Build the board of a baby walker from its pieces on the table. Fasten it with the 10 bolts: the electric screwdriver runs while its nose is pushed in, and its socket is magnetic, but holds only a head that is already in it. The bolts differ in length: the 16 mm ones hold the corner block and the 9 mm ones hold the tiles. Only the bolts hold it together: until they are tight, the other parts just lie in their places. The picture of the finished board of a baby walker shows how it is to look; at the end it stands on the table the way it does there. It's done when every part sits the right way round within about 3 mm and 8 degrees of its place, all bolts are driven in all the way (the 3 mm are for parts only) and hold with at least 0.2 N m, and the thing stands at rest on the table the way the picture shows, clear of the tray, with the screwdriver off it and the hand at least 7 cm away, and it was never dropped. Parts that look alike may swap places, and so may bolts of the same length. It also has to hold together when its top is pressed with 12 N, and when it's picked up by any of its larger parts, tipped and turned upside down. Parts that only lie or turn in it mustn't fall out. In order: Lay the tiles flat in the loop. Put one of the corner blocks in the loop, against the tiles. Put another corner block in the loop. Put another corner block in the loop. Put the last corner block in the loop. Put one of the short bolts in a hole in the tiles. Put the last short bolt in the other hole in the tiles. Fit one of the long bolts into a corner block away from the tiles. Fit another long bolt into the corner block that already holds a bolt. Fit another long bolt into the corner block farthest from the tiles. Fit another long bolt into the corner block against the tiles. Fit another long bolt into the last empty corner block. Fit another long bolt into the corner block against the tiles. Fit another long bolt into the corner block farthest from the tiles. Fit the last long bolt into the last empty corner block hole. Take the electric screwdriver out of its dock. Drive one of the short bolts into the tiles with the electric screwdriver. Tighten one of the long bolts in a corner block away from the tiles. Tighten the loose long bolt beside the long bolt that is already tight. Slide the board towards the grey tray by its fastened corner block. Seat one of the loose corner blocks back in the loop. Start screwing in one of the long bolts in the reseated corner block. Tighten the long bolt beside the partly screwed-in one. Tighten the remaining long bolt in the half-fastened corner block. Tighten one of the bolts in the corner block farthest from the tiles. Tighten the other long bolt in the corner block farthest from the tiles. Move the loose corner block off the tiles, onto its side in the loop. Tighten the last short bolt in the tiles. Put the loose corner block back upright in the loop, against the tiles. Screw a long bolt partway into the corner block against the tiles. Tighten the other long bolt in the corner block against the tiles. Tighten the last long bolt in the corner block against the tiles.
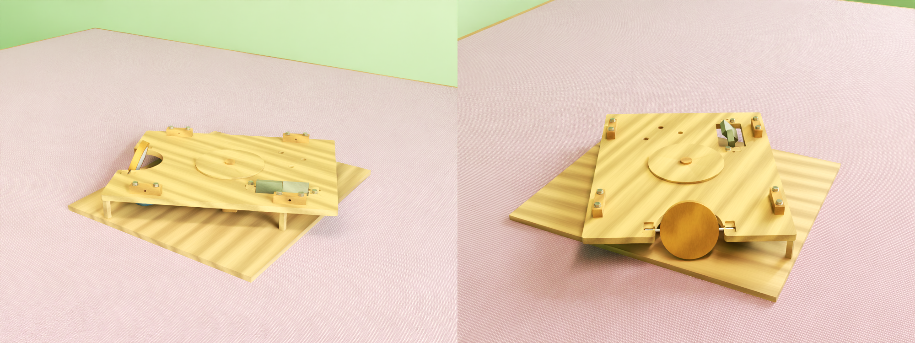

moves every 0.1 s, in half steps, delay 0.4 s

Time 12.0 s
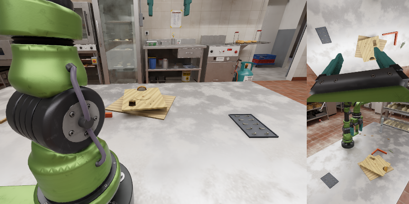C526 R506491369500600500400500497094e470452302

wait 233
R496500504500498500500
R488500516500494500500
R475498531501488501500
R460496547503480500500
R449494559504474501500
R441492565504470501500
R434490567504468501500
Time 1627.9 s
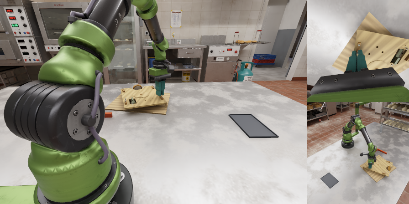C526 R502570409500600500416500446006e482475343

R506500497500578500500
R506500497501578499500
R506500497500576497500
R504500496499576499500
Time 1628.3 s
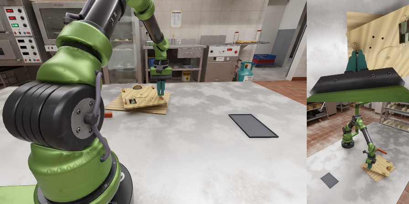C526 R503570409500600500400500500006e479476345

R504500496500578500500
R504500496500578500500
R504500496500576500500
R504500496500576500500
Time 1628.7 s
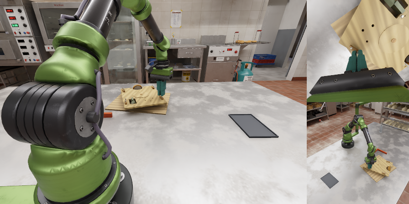C526 R504570409500600500416500554006e475476346

R503502497500578500500
R503502497499576499500
R501500496500564497500
R500500497501548499515
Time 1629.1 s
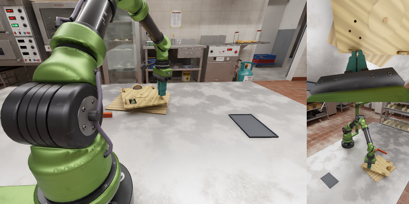C526 R505570408500600500459500591006e472477347

R501500499500528500505
R500500500
hold
R497500500500500500497
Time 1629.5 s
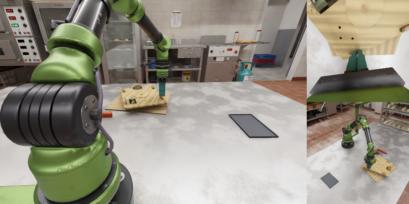C526 R505570407500600500508500600007e468478348

R500500500
R500500500501498499500
R500500500501486499500
R499500501500470500500
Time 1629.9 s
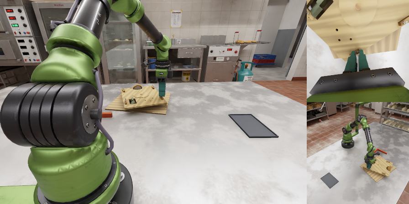C526 R505570407500600500517500599012e467478349

R501502501499450501497
R500500503500434500500
R499500504500426500500
R499500507500422500500
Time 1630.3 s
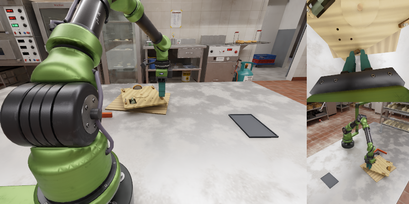C526 R505570407501600500510499600019e467477348

R500500506500422500497
R499502501500422500500
R496500502500422500500
R496500502500424500500
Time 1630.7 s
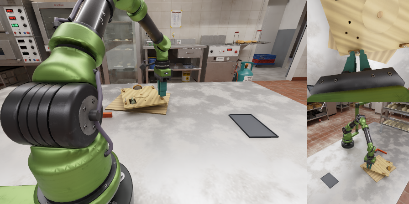C526 R505570408500600500462500593016e471477347

R497498503500424500500
R497500503499422499500
R496500502499422499503
R494500500500422500500
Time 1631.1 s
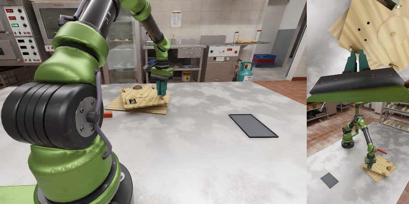C526 R504570408500600500418500557013e475476346

R494498500500422500500
R496500499500424500497
R494500497500424500500
R497502497500422500500
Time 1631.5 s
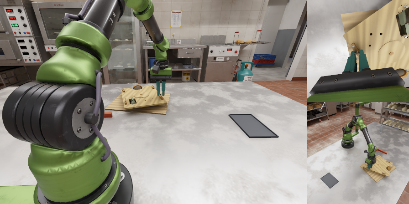C526 R503570409501600500400501503013e478476345

R497502497500422500500
R497502497500422500500
R497500497500422500500
R498498496500424500500
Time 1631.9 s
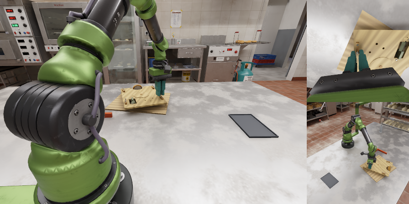C526 R502570409500600500414501449012e482475343

R498498496499424499500
R500500497499422499500
R500500497500422500500
R501500496500422500500
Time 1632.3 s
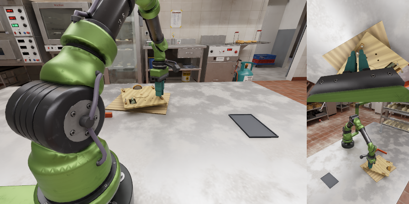C526 R502570408500600500456500410012e485475342

R501500496500422500500
R501500496500424500500
R503500497500436500500
R501500499500452500500
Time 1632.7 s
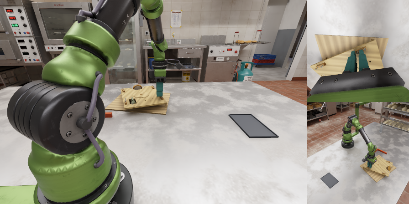C526 R502570407500600500512500401012e489475340

R500500500500472500500
hold
hold
hold
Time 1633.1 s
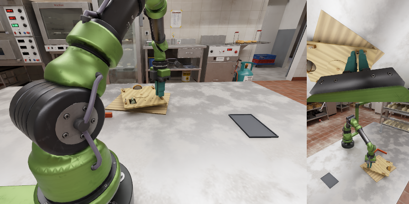C526 R502570406500600500559500419012e492475339

hold
hold
hold
hold
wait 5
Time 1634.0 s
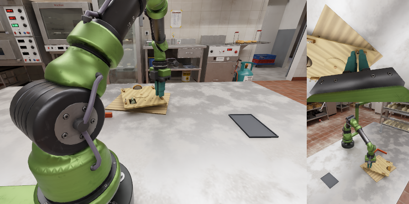C526 R502570406500600500565500424012e493476338

hold
R500500500500500500497
hold
hold
hold
R500500500500500500497
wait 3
R500500500500504500500
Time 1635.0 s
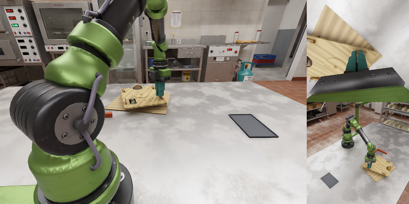C526 R502570406500600500565500424006e493476338

R500500500500516500500
R499500501500534500500
R499500501500556500500
R499500504500570500500
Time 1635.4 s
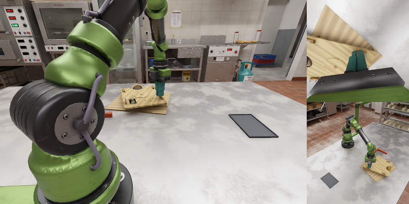C526 R502570406500600500565500424006e493476338

R500500506500576500500
R500500506500578500500
R500500506501578501500
R500500506501578501500
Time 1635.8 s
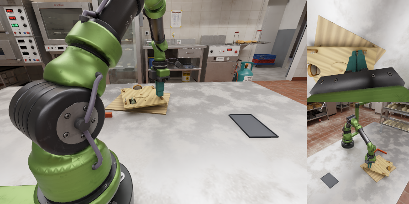C526 R502570407501600500545500411006e491475339

R500500506500578500500
R500500506500576500500
R502500504501576499500
R503500506501578499500
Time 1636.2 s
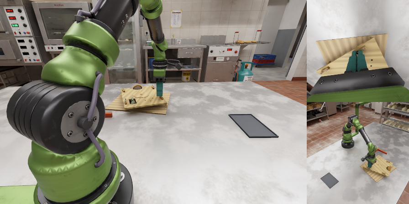C526 R502570408500600500482500402006e488475341

R503500506500578500500
R504500504501578501500
R503500503503578500500
R506500503501576499500
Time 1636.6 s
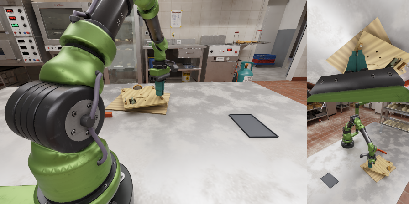C526 R502570408501600500432500427006e484475342

R506500503500576500500
R506500503500578500500
R504500501501578499500
R504500501501578499500
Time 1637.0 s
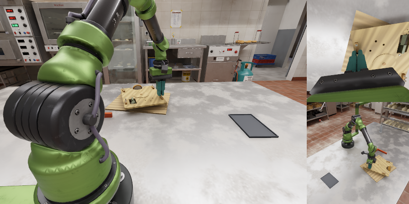C526 R503570409500600500403500476006e481476344

R506500500501578499500
R504500498501576499500
R506500497501576499500
R506500497501578499500
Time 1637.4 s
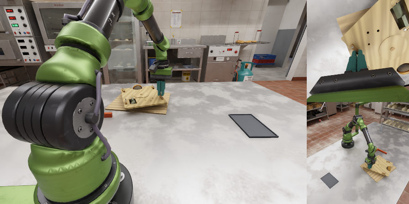C526 R504570409500600499405500532006e477476346

R504500496500578500500
R504500496500578500500
R504500496501578499500
R504500496501574499500
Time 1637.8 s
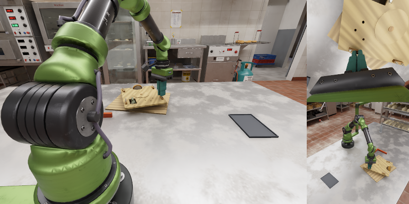C526 R504570408500600500438500578006e474477347

R503502497500560500500
R503502497499542499505
R501502499500522497500
hold
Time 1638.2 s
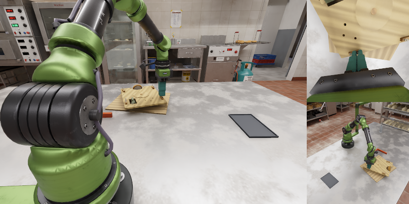C526 R505570408500600500490500600006e470477348

R503502500
R500500500500496500500
R500500500500482500500
R500500500500464500500
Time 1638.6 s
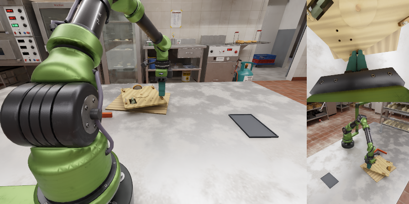C526 R505570407500600500517500599010e468478348

R499500501500444500500
R499500504500430500500
R499500504500424500500
R499500504499422499500
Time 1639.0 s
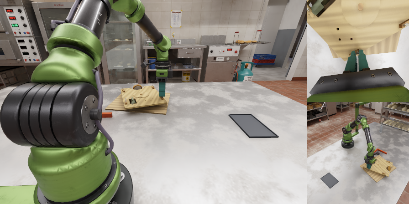C526 R505570407501600500508500600011e468478348

R499498504499422499500
R497498503500422500500
R496498502499422501500
R496500502500424500500
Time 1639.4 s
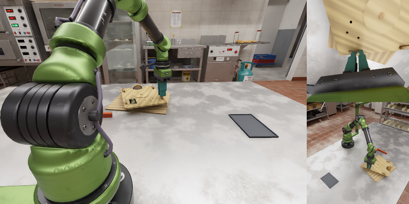C526 R505570408500600500458500591011e472477347

R499500501500424500500
R497500503500422500500
R496500502500422500500
R497502500500422500500
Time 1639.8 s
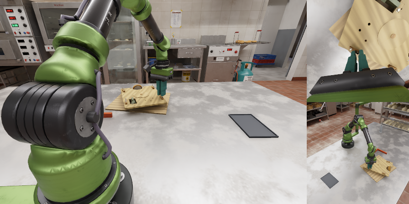C526 R504570409500600500415500553011e475476346

R496502499499424499500
R496502499499424499500
R496500499500422500500
R497498497500422500500
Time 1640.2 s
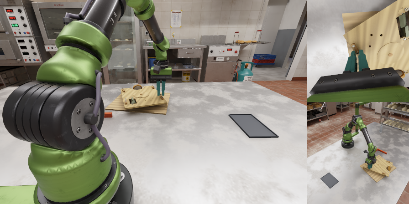C526 R503570409500600500400500499011e479476345

R497498497500422500500
R497500497500422500500
R497500497500422500500
R498500496500424500500
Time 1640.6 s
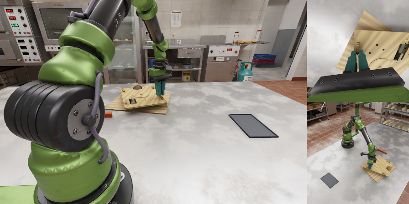C526 R503570409500600500417500445011e482476343

R500500497500424500500
R500500497500422500500
R498500496499422499500
R500500494499422499500
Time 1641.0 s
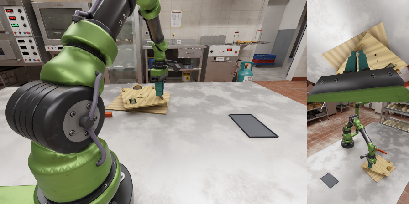C526 R502570408500600500460500408011e486475342

R500500494500422500500
R503500494500426500500
R501500496500440500500
R501500499500458500500
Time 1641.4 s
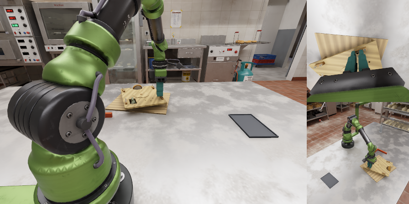C526 R502570407501600500516500401011e489475340

R500500500500478500500
hold
hold
hold
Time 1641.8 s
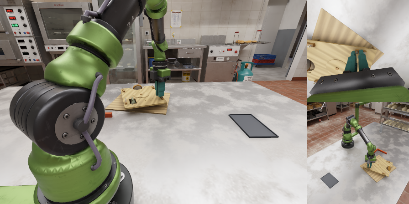C526 R502570406500600500561500420011e492475338

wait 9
R500500500500500500497
R500500500500500500508
hold
hold
hold
R500500500500500500497
hold
hold
hold
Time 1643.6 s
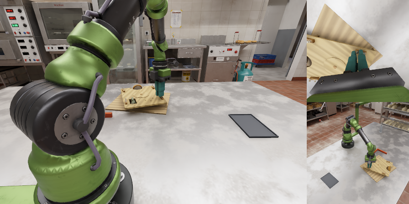C526 R502570406500600500565500424009e493476338

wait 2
R500500500500510500500
R500500500500526500500
R499500501500546500500
R499498501499564501500
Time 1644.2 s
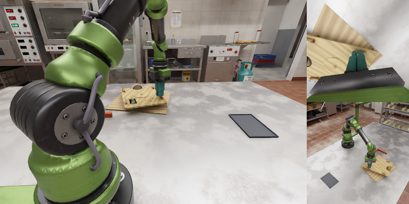C526 R502570406500600500565500424006e493476338

R499498504499574501500
R499498504500578500500
R500498506501578499500
R502498504500578500500
